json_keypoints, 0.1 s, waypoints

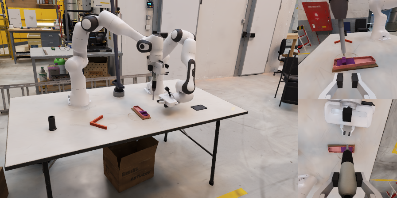R 460 94 301, 0 0 -100, 100 0 0, 30. L 458 148 94, -10 -99 -7, -99 10 -5, 16. Camera 1811 -700 746, -81 45 -37, 47 88 5
{"right": {"points": [460.0, 94.6, 421.3, 434.8, 94.1, 301.3, 485.1, 94.3, 301.3]}, "left": {"points": [469.8, 267.2, 102.7, 439.8, 150.0, 93.6, 475.8, 146.2, 95.2]}}

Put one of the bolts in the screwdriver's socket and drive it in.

{"right": {"points": [488.9, 44.5, 399.3, 468.4, 45.1, 279.3, 508.8, 44.8, 279.2]}, "left": {"points": [481.7, 308.9, 114.0, 446.4, 196.0, 89.3, 473.4, 189.3, 98.4]}}
